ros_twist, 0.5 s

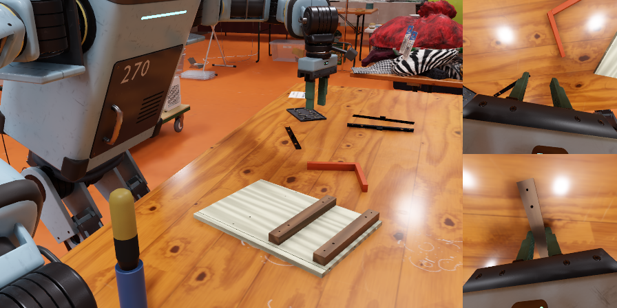R 429 -639 18, 0 0 -100, 29 -96 0, 23. L 408 311 157, 0 0 -100, -34 -94 0, 44. Base. Camera 681 -824 471, -39 84 -37, 91 41 -2

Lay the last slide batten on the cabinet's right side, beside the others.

right_twist: {linear: {x: -0.001, y: 0.003, z: 0.033}, angular: {x: 0.00, y: 0.00, z: 0.00}}
right_gripper: {position: 0.000}
left_twist: {linear: {x: 0.000, y: 0.000, z: 0.000}, angular: {x: 0.00, y: 0.00, z: 0.00}}
left_gripper: {position: 0.044}
cmd_vel: {linear: {x: 0.000, y: 0.000}, angular: {z: 0.000}}
